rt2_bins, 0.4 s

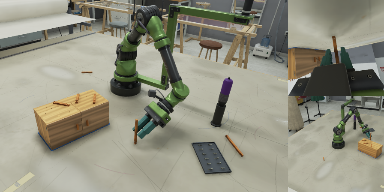R 324 289 814, 71 -37 -59, 46 89 0, 26. Camera 879 607 1348, -75 -42 -51, -52 85 6

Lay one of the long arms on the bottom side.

0 130 126 133 161 191 133 158
